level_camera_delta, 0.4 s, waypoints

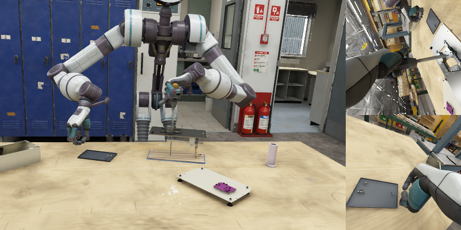R -384 486 1319, 11 99 -6, -47 0 -88, 0, tips 24 46 133, 27 71 135, 8 54 93. L 42 253 1313, 19 41 -89, 96 11 25, 0, tips 84 -118 98, 31 -44 87, 7 -46 76. Base. Camera 532, 2 24 97, 100 -6 0

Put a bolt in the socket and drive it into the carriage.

R500500500i500500500m500500500 L499497504501500500500t499500501i501500495m500497495
